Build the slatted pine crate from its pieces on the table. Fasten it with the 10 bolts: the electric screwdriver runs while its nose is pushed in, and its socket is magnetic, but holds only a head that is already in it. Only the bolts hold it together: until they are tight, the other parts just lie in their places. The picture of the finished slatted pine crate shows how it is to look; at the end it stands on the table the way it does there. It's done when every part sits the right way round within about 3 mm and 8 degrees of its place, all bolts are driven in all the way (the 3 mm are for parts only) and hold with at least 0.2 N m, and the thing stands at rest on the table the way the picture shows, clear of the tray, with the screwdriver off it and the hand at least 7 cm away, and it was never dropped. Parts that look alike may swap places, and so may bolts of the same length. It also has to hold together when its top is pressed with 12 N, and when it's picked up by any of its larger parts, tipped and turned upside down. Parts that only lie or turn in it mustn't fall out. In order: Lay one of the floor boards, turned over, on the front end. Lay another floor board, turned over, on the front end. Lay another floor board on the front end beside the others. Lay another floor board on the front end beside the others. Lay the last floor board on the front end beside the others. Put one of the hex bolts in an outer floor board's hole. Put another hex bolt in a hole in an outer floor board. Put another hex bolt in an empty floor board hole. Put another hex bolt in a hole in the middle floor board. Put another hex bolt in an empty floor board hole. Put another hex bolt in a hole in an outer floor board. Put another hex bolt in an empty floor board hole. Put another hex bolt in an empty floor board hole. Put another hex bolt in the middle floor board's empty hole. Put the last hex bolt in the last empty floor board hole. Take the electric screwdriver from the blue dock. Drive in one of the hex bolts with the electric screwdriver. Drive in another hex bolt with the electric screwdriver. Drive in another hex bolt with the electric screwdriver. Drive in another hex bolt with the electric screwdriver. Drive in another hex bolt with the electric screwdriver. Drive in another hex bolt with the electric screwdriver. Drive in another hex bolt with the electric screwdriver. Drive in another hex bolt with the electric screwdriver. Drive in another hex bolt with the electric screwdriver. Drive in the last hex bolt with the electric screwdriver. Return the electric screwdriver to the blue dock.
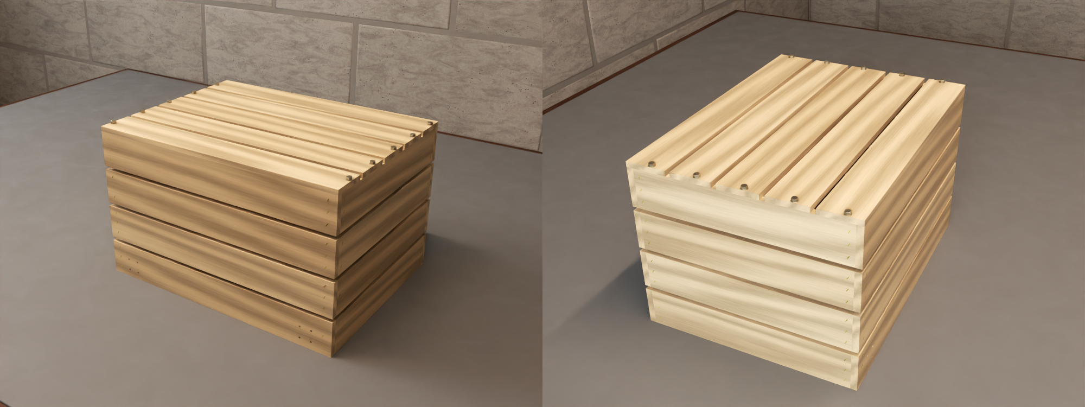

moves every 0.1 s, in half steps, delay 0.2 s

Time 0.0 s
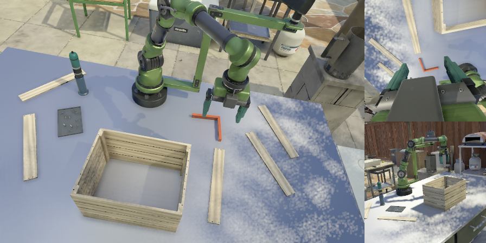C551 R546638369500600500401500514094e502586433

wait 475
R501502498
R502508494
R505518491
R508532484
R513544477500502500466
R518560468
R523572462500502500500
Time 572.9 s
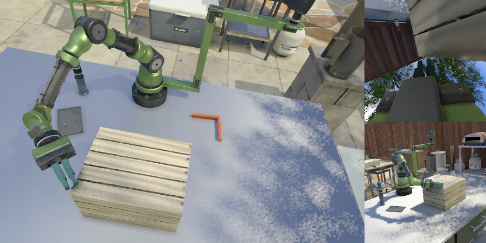C551 R443658316558521422580500560011e441606420

R466496534509506521500
R455508547513508528500
R443520560515508533500
R438528569519508535500
R438532573523508536500
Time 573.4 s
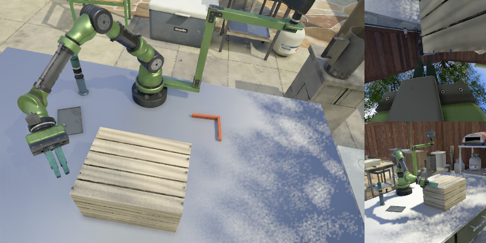C551 R435657325549537421582510556011e445599425

R442534576525506537500
R443534577527506536500
R445536580528504534500
R448536581529502530500
R452536582533500527500
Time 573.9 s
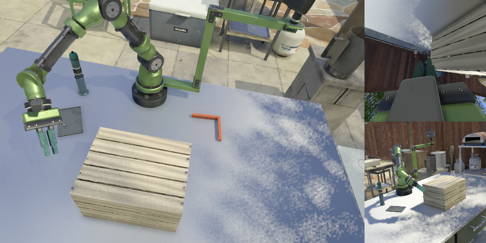C551 R419666345527566430580526555011e452592432

R458536585533500525500
R461536588534500523500
R466538590535498522500
R470538591536496518500
R476540593537496514500
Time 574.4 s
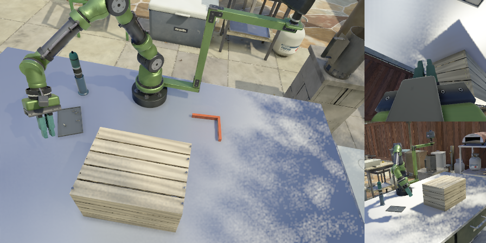C551 R407676368508588453573527563011e457588435

R480538593538496512500
R485540592539496510500
R488542583536496507500
R494546573531496503500
R496544556523498500500
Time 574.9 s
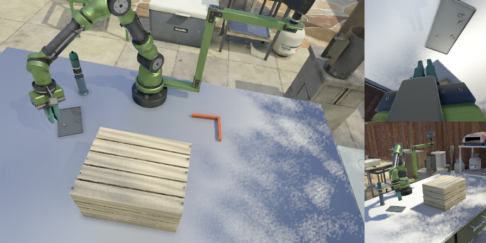C551 R401686393498599486568512572011e459588435

R498538540517498500500
R497530525511498500500
R498522512
R500514504502500501500
hold
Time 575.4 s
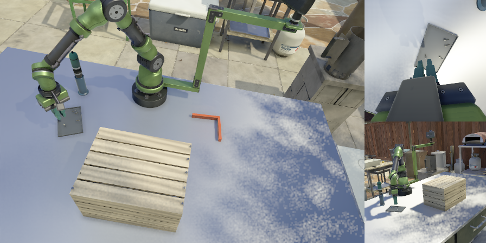C551 R400696405497600502566500575011e456590431

hold
hold
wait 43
R501506498
R507514494
R512526490
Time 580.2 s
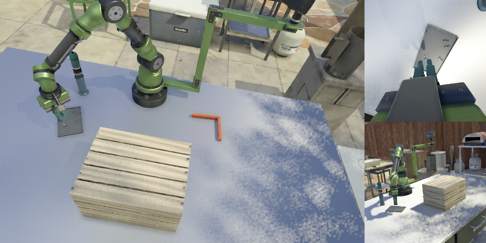C551 R400697405497600503566500575011e456591430

R516536485500498500500e489510489
R514538486
R507532492
R504524495
R503518497
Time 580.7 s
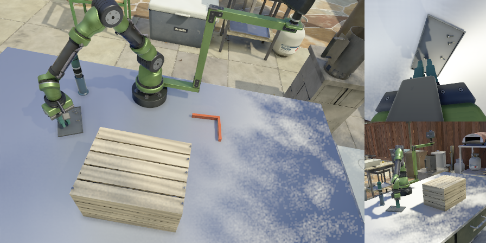C551 R403705402497600503566500575011e454593427

R501514498
R500512500
R497508501
R499506502
hold
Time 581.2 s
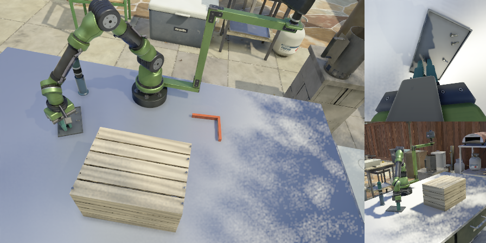C551 R403710402497600503566500575011e452595425

R500502500
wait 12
R500502500500498500489
hold
hold
hold
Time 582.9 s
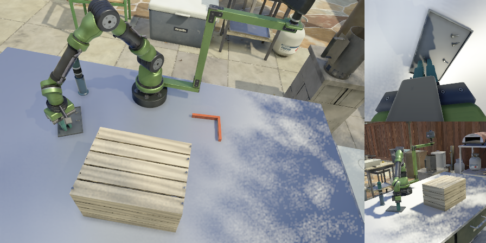C551 R403710402497600503565500576009e451596425

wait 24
R500498500
R500490500
R502478494498500499500
R503466486494500498500
R508454473487500495500
R513444460479500492500
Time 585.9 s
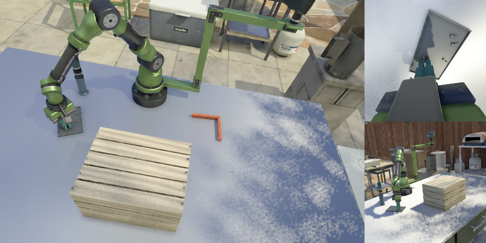C551 R403708401497600502565500576006e452594426

R518438445472500489500
R524438430467498486500
R529438421464498482500
R534438421463498478500
R538438420462496475500
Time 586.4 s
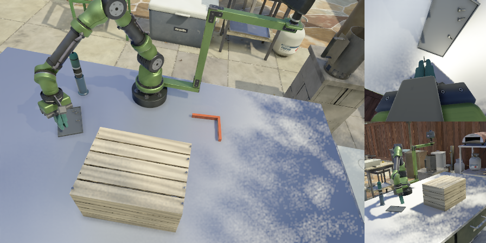C551 R407693389505598482565511575006e456589434

R542438422464496471500
R546438423466496470500
R548438424468494467500
R551440425470494465500
R554442429473494464500
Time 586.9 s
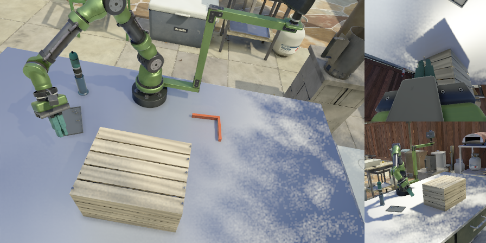C551 R417678370525585454567519572006e454589437

R559442433474492460500
R563442434477490459500
R564444437479490458500
R566446439481488459500
R560458448484488462500
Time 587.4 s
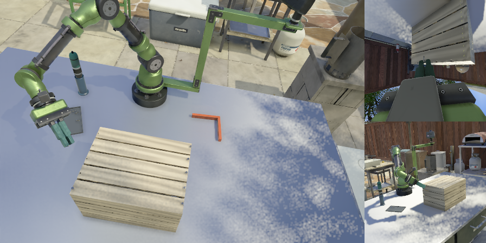C551 R433660348556554438568514572006e449593434

R552474458489490466500
R539490470493492474500e477526483
R527502480494494483500
R515510489497498490500
R508514495
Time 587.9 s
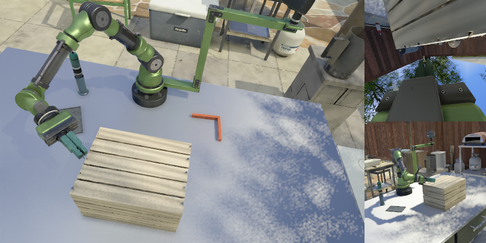C551 R448651336575525439563501578006e443599427

R503512499
hold
hold
R500502500
hold
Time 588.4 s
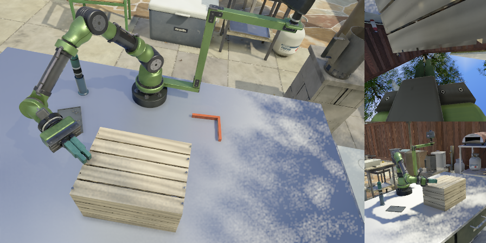C551 R450654334577521439562500578006e441602426

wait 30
R495502496
R492504488
R486508480
R478510473
R479512475
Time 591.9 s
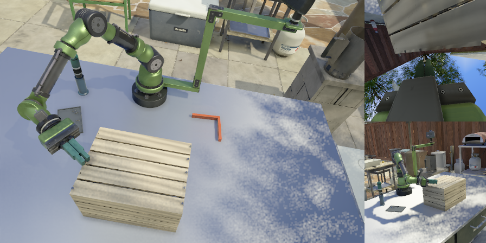C551 R449654332577521440562500579006e441603425

R487512482498500499500
R495512492
R497508497
R498506499
R500504500
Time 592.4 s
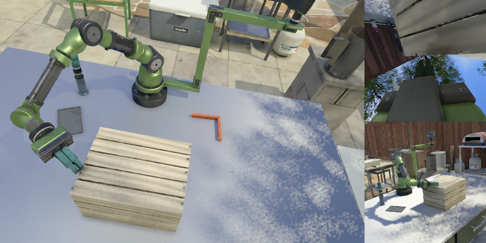C551 R446658328577520440562500579006e438609420

R500502500
R499502497
hold
R503502499
R502500501
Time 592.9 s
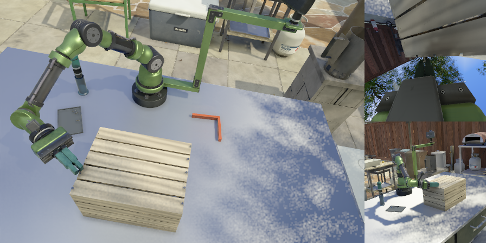C551 R445658328577520440562500579006e437609420

R501500503
R497500501
R496500499
R499500497
R503500497
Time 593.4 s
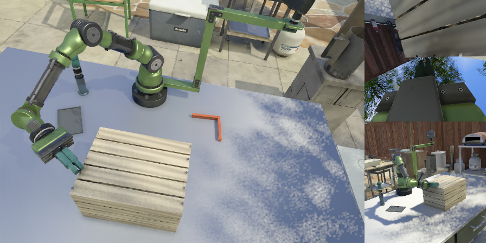C551 R445658328577520439562500579006e437609420

R503500499
R501500503
R499502502500500500500
hold
R501502498
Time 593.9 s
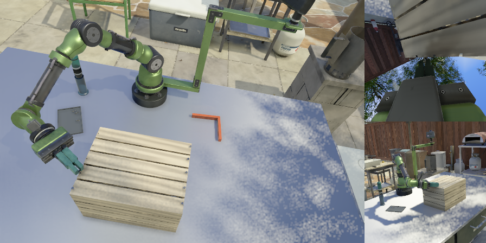C551 R445658328577521439562500579006e437609420

hold
hold
hold
hold
hold
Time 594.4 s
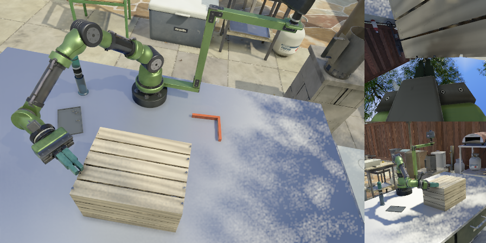C551 R446659328577521440562500579006e437609420

hold
hold
hold
hold
hold
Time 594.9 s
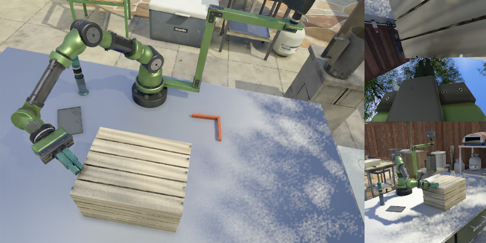C551 R446659328577521440562500579006e437609420

hold
hold
R500500500500500500514
R500500500500500500505
hold
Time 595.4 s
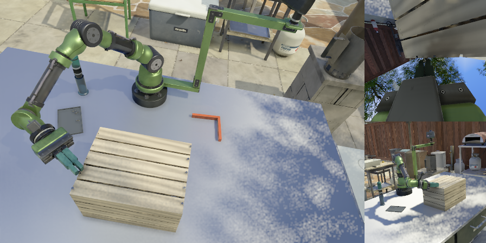C551 R446659328577521440562500579006e437609420

hold
hold
hold
hold
hold
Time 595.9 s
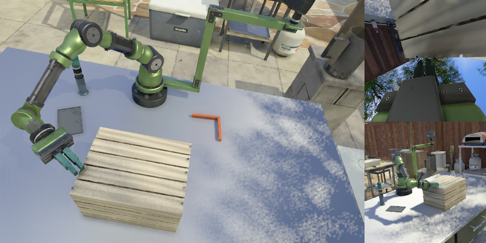C551 R446659328577521440562500579011e437609420

hold
hold
hold
hold
hold
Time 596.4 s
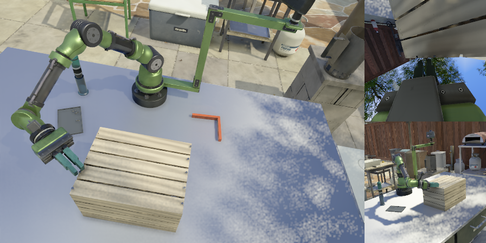C551 R446659328577521440562500579011e437609420

hold
hold
hold
hold
hold
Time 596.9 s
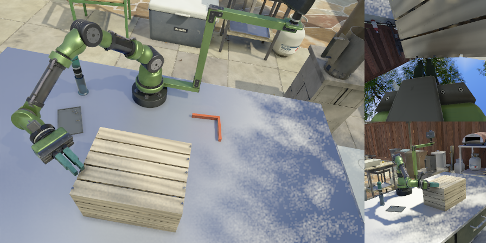C551 R446659328577521440562500579011e437609420

hold
hold
hold
hold
hold
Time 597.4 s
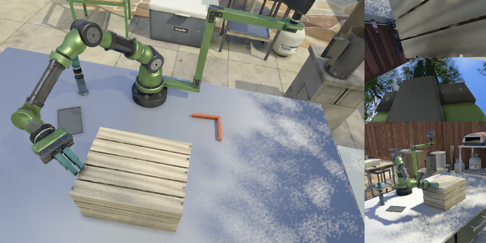C551 R446659328577521440562500579011e437609420

hold
hold
hold
hold
hold
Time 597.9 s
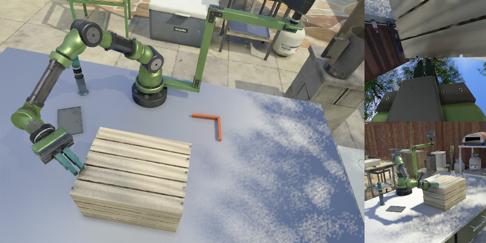C551 R446659328577521440562500579011e437609420

hold
hold
hold
hold
hold
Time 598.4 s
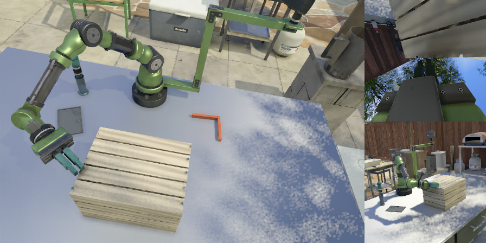C551 R446659328577521440562500579011e437609420

hold
hold
hold
hold
hold
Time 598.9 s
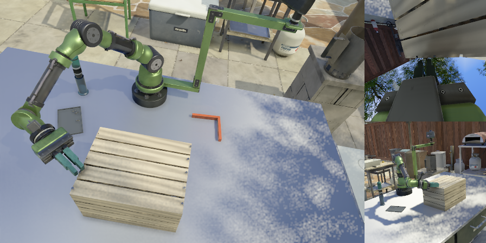C551 R446659328577521440562500579011e437609420

hold
hold
hold
hold
hold
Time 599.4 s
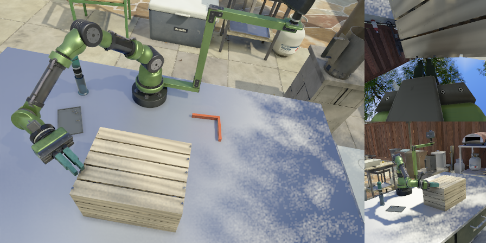C551 R446659328577521440562500579011e437609420

hold
hold
hold
hold
hold
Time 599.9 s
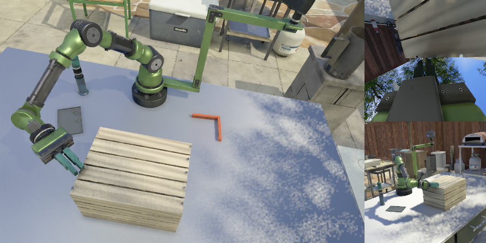C551 R446659328577521440562500579011e437609420

hold
hold
hold
hold
hold
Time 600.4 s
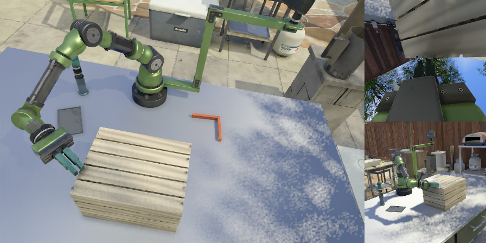C551 R446659328577521440562500579011e437609420

hold
hold
hold
hold
hold
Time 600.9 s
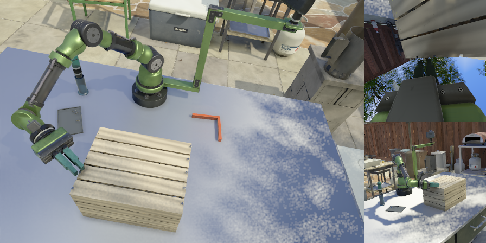C551 R446659328577521440562500579011e437609420

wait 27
R500498500
R500494500
R497488503499500504500
R495484507495498509500
R489486513487498519500
R485488518481496527500
R478496524475494538500
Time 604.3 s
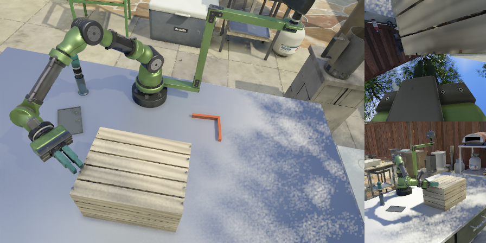C551 R445657328577522440561503579011e438608421

R472506530470490546500
R470514534467488554500
R470516536468486556500
R471516538468482556500
R470518540470480557500e515478523
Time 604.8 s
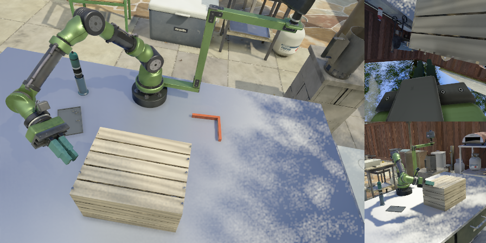C551 R439657335570535438547543577011e439602428

R470520540472478558500
R473518539472476558500e523478513
R473518539475474557500
R475520540477472555500e522482510
R474520541480468554500
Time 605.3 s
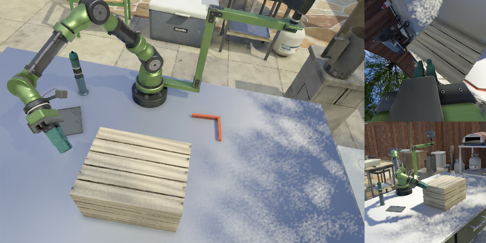C551 R431661346559552438500577564011e443597434

R474520541482466553500e517486511
R476520542484466554500e521484508
R478520543485464552500
R479518544487460551500
R481520544490458550500e521488506
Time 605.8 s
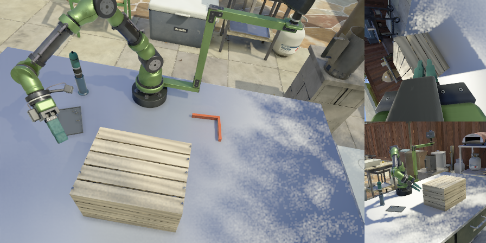C551 R424667357546567442445573541011e448592437

R481520544491458548500
R483518545494456545500
R482520547495454543500
R483520545497452544500e518490504
R485520546499452542500
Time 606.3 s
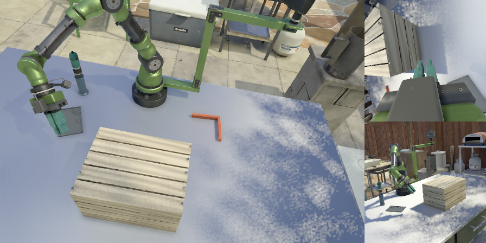C551 R419672369534580450409542506011e453589440

R488520544500450539500
R487520546502450535500
R491522546504448534500
R491522548505446532500e516494502
R493522548506446530500
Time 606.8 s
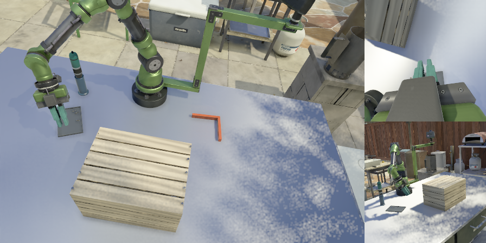C551 R415677381522590462408506462011e456587443

R493520548507446526500
R494520549510444525500
R497522548511442523500
R498522546512442519500
R498524546513444516500
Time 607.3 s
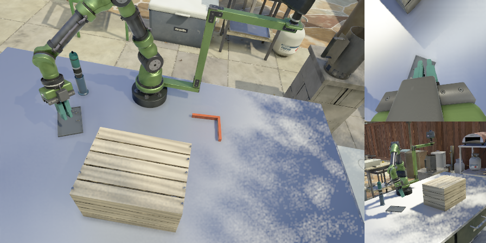C551 R413683394513596476439489421011e459585444

R500524545514444514500
R502526541513446511500
R501528537512454509500
R501532530511464506500
R502532522507474503500
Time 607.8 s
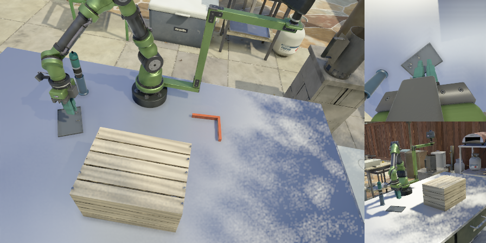C551 R413689406507600493489494401011e460585445

R502526511506484502500
R500520506502492501500
R501514503
R500506500500500500500
hold
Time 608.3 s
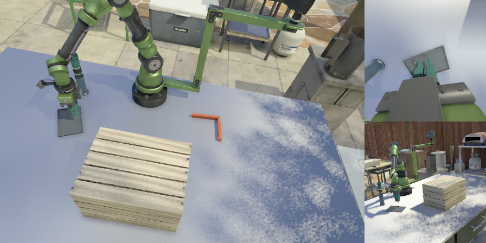C551 R413697412504600500512500401011e457586444

hold
R500500500
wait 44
R500502500
R496508500500502500500
R489518500
R480530497500504500500
